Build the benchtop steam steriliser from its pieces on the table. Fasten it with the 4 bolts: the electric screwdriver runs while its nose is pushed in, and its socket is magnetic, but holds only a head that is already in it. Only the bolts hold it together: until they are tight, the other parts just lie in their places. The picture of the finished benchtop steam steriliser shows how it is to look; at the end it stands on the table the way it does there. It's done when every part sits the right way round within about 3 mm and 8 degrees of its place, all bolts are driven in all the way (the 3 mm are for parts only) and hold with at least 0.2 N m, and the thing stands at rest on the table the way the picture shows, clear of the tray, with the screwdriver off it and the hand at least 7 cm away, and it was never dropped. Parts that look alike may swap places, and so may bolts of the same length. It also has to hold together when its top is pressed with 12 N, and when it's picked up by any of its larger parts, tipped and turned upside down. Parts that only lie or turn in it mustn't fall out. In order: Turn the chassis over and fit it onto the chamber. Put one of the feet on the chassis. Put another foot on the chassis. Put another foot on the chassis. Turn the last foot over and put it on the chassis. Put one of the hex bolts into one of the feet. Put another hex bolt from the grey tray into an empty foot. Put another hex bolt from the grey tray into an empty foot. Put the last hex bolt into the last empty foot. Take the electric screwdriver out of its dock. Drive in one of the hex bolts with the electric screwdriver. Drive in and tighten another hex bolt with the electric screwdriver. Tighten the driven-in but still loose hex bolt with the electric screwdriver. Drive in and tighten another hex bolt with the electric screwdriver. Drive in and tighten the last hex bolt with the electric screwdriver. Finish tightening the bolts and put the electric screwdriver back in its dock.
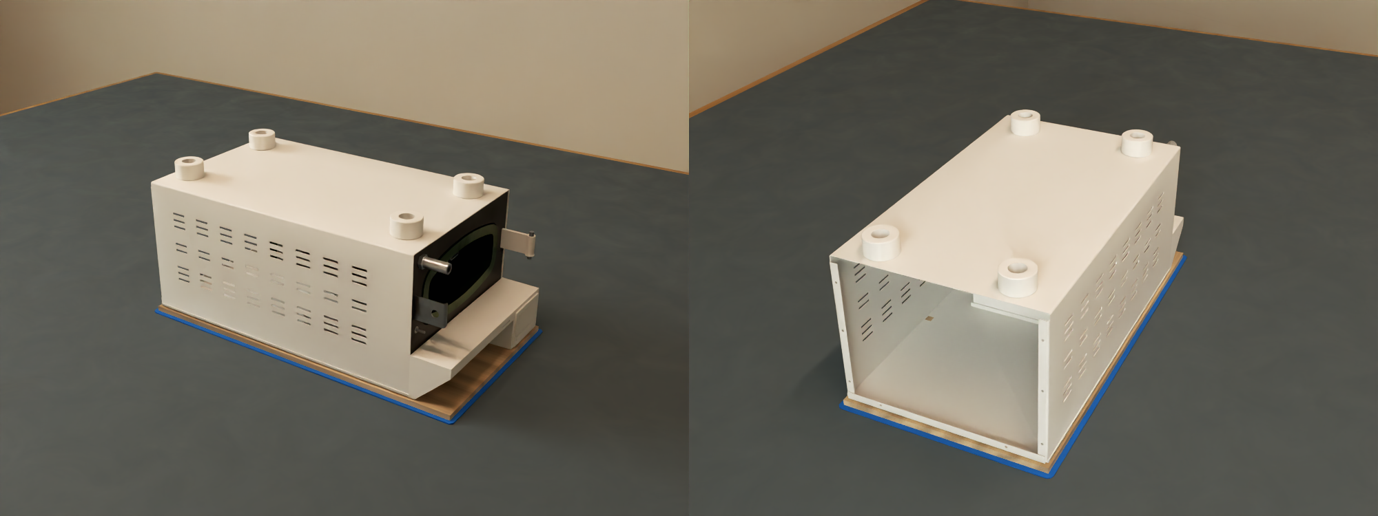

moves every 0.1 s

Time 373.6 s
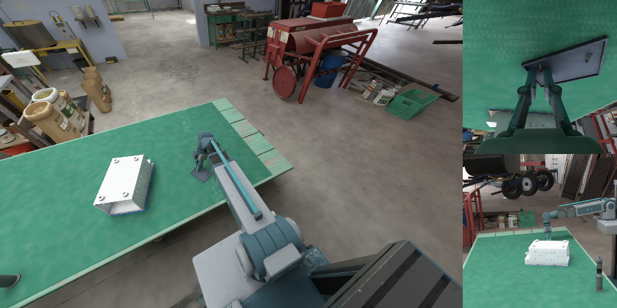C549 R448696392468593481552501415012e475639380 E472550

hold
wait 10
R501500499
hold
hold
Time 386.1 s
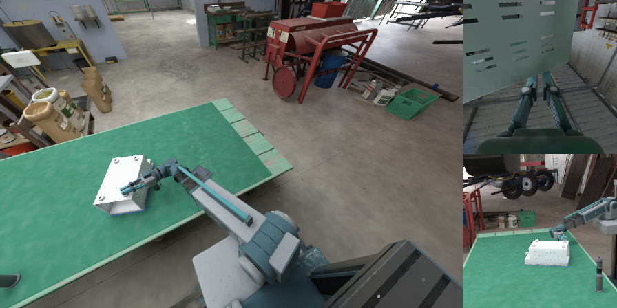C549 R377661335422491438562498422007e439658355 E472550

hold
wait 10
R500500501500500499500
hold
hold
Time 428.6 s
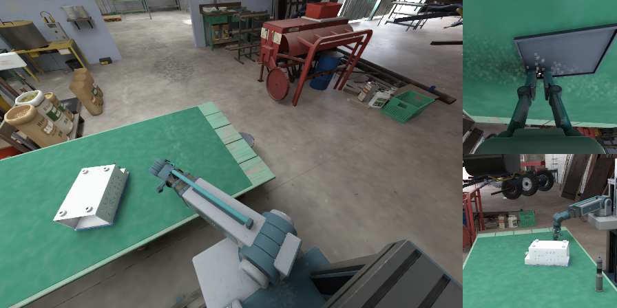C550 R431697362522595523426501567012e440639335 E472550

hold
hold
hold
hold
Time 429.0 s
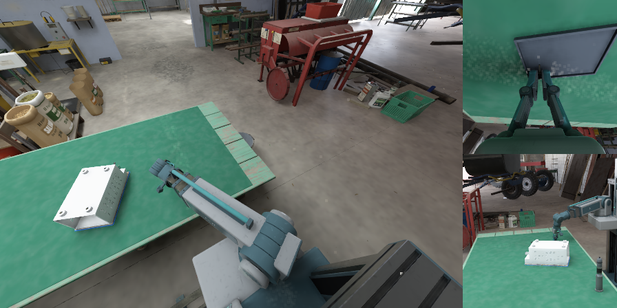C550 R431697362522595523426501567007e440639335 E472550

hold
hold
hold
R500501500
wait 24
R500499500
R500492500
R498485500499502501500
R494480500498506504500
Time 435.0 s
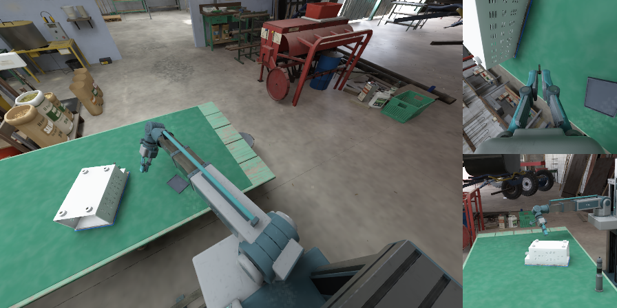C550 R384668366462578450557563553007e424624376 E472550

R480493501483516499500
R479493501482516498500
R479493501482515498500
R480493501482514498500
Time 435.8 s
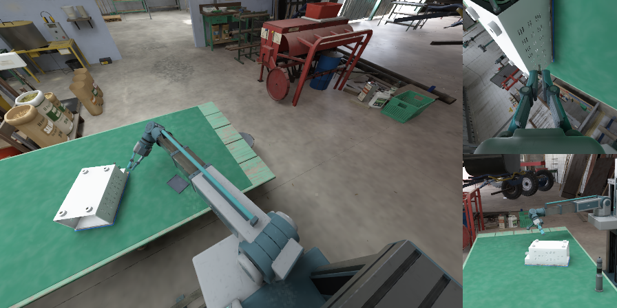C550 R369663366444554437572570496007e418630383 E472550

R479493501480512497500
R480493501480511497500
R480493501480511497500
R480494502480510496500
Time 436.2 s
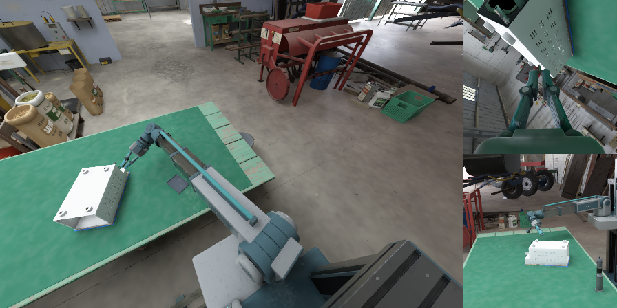C550 R362661367437541434572562470007e415635386 E472550

R480494502479510496500
R480495502479509496500
R479495502479509497500
R479496502479508496500
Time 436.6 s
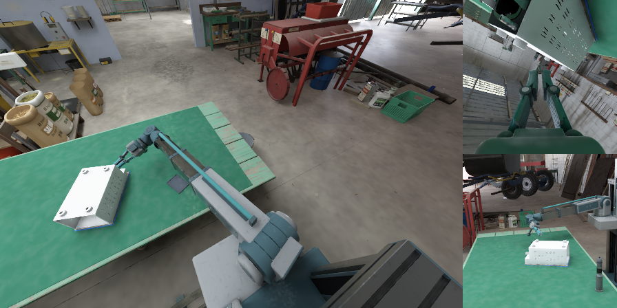C550 R354659367431527433570548447007e411640388 E472550

R480496501478507496500
R480496501478507496500
R480496502478506496500
R479497501478506497500
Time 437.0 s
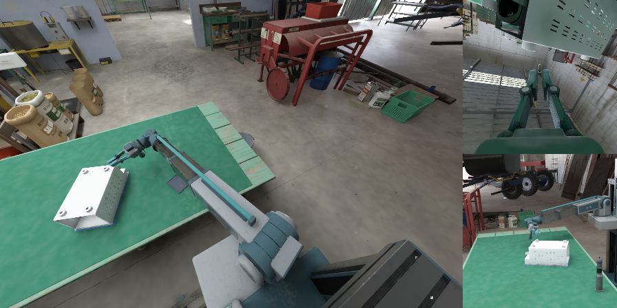C550 R347657368426513434567528431007e407645388 E472550

R479499501478505497500
R479501500479504497500
R480503499482503497500
R484506498487502498500
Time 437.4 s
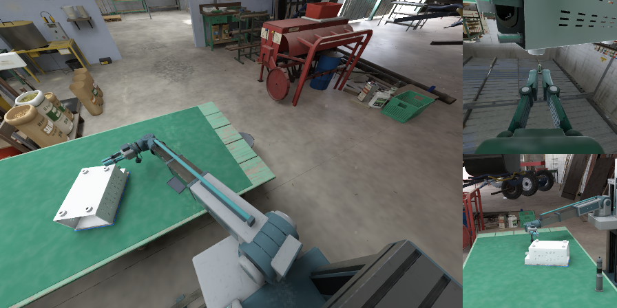C550 R340657367423500436564506423007e401652388 E472550

R489507498491502498500
R494504498
hold
hold
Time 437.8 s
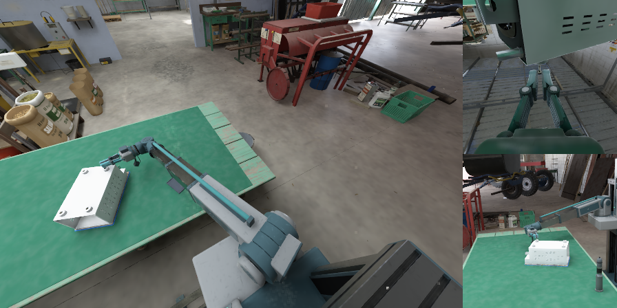C550 R337659367422496437563499422007e399656387 E472550

R500500500
hold
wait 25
R500502500500500501500
R499504499
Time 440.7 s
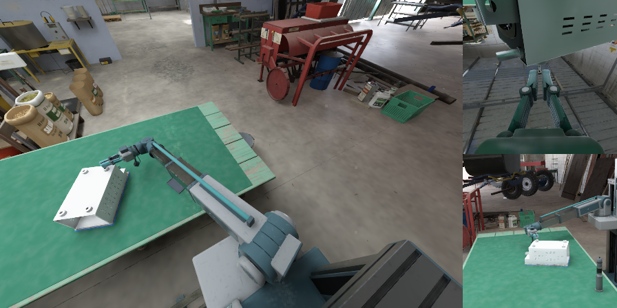C550 R337659367422496437563499422007e399656387 E472550

R499505499501500502500
R499506499
R500506500
R500506500
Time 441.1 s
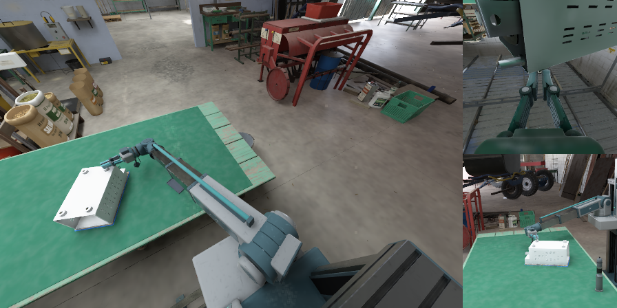C550 R337661366422495437563501422007e399658386 E472550

R500504500
hold
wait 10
R501500500499500501500
hold
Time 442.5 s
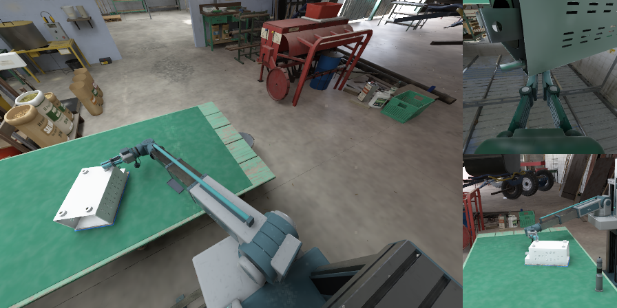C550 R337662366422495437563501422007e399659386 E472550

hold
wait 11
R500501500
R500502500
R500503500
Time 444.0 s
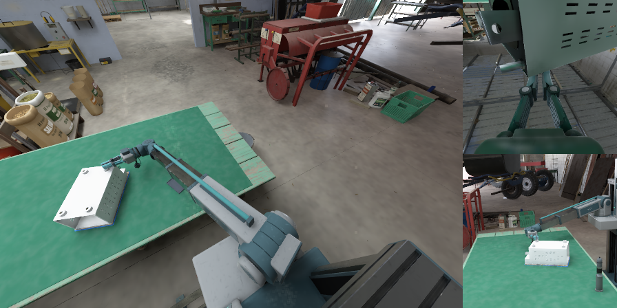C550 R337662366422494437563501422007e399660386 E472550

R500503500
hold
hold
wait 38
R500500500500500500515
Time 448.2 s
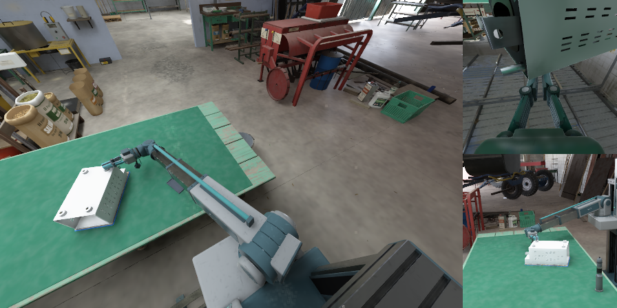C550 R337663366422494437563501422007e399660386 E472550

R500500500500500500505
hold
hold
hold
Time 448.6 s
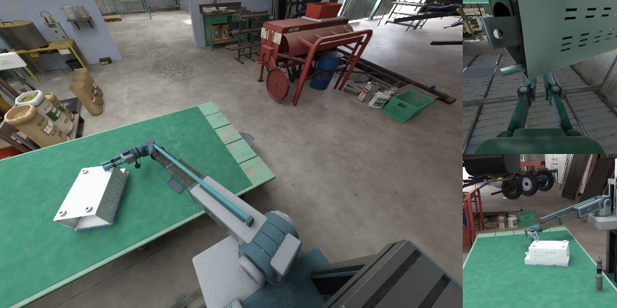C550 R337663366422494437563501422012e399660386 E472550

hold
R501498501
R502494502
R507488505
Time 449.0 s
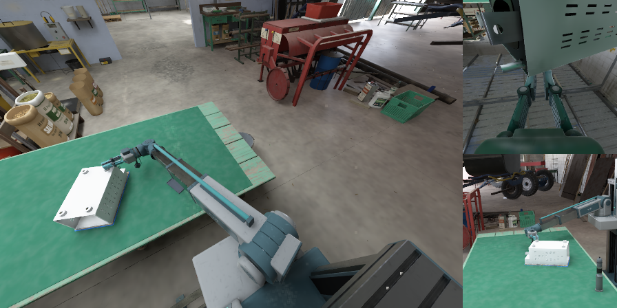C550 R337662367422494437563501422012e399660387 E472550

R515484511
R518482511502499499500
R508479496506496495500
R493477475509493490500
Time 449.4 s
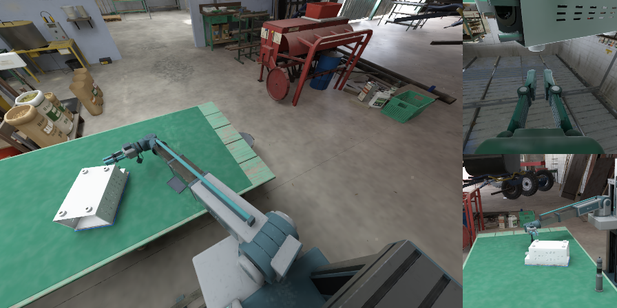C550 R341655368424499435565502424012e403653389 E472550

R479481458512491487500
R472488451514490486500
R469495448515489486500
R468498447515489485500
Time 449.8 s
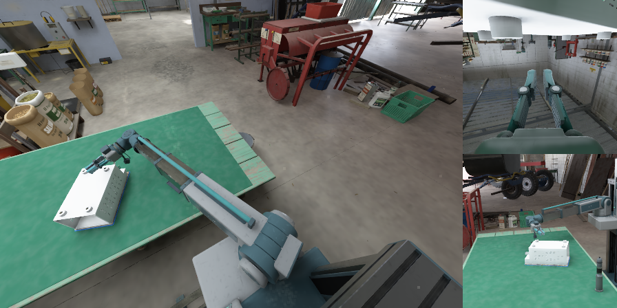C550 R332651351434523428574502433012e391637379 E472550

R467500446515489485500
R467502446514489485500
R466504445514489486500
R466506444514490486500
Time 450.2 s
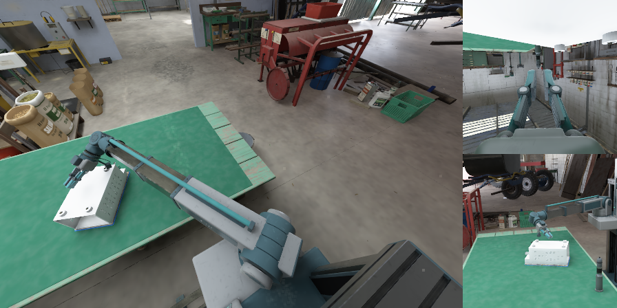C550 R320652331451546426583499444012e372626363 E472550

R466506444515490486500
R466507445515490486500
R467509447514489486500
R467512448514490486500
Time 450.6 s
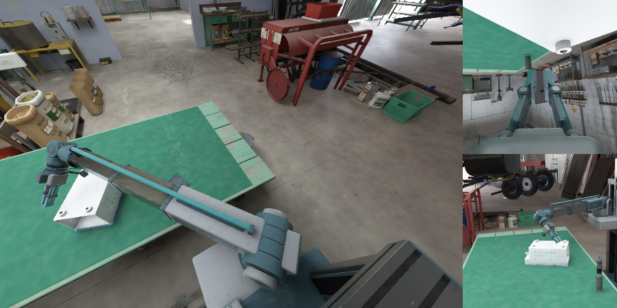C550 R309655312469566432589493454012e351618344 E472550

R469514452513490487500
R472514458512492488500
R480514470508494491500
R487512481505496495500
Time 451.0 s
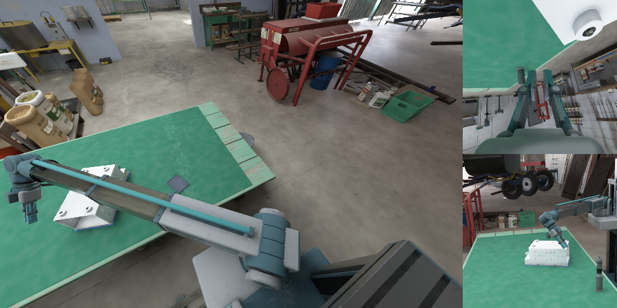C550 R300660298485578439591487461012e333616327 E472550

hold
R498503497
hold
R500500499500500500500
hold
R500500500
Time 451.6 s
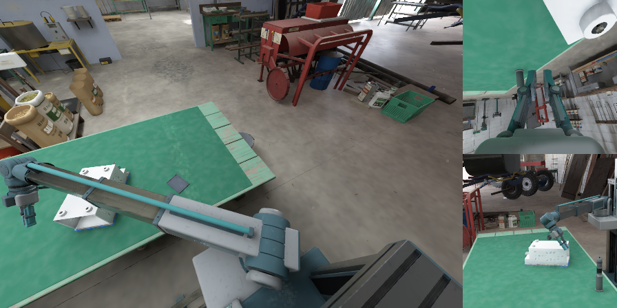C550 R299661297487579440592487462012e330617324 E472550

B500501500
B500510500
B500525500
B500540500
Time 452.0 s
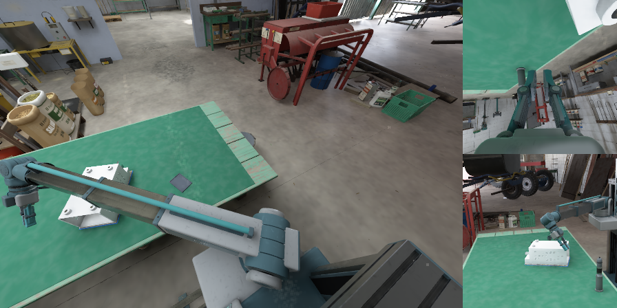C549 R297663293486579440591487462012e330618321 E472550

B500550500
B500554499
B500552499
B500544500
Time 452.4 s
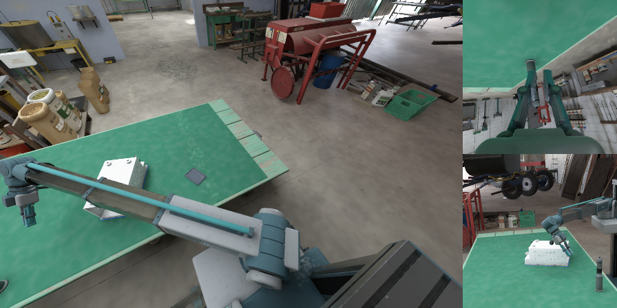C550 R303662293487579440592487463012e336617322 E472550

B500532500
B500517500
hold
hold
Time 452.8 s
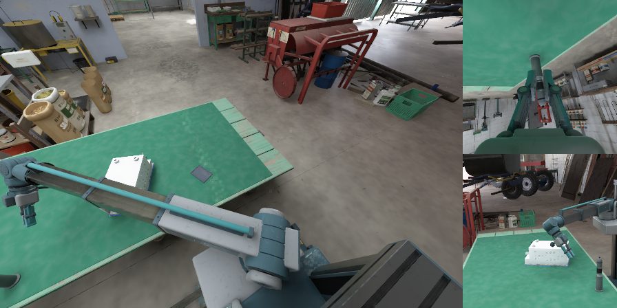C549 R298660303486579440591487461012e329615329 E472550

hold
hold
hold
hold
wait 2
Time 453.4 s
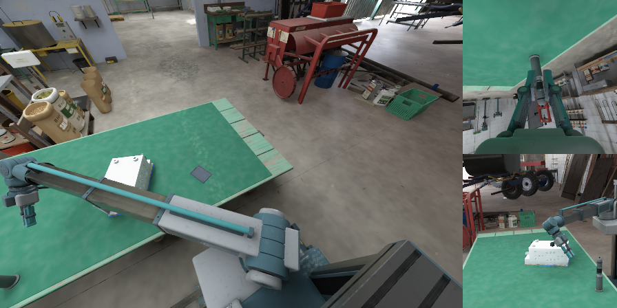C549 R298660302486579440591487461012e329615329 E472550

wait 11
E503500
E519499
E547498
E580496
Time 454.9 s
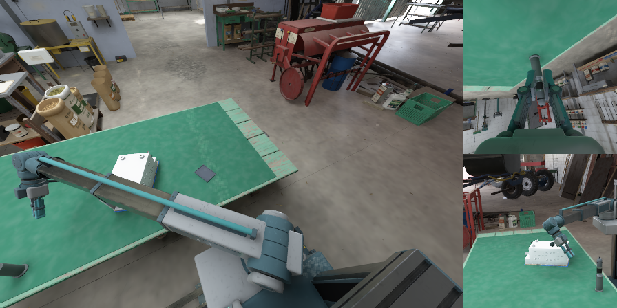C550 R303663306483579441589487457012e335618332 E474549

E610494
E633493
E646493
E649493
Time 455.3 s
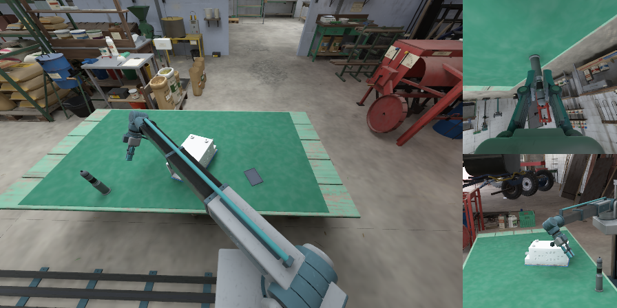C548 R360660389458579455560487421012e401615397 E506548

E640493
E620494
E592496
E557497
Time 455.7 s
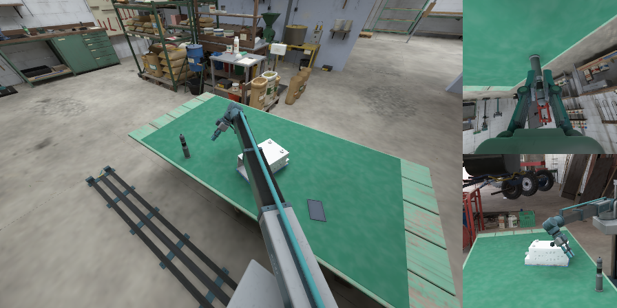C546 R473662442440579486505487401012e511617426 E538546

hold
hold
hold
hold
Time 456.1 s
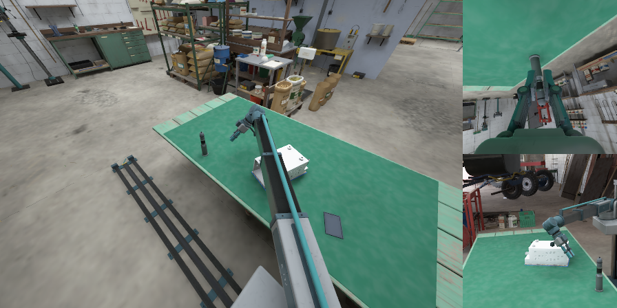C547 R502665439439579494493487401012e538620418 E544546

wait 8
R499499500
R494497500500499498500
R487494501500499495539
R476488502499498490500
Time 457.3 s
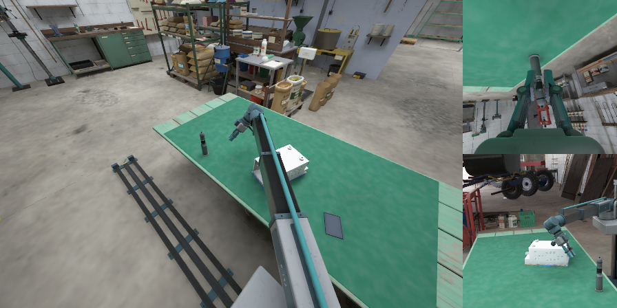C547 R500664439442581493493487401019e536619419 E544546

R465482503499497486500
R455478503500497482500
R449476503500497480500
R446475503502497479500
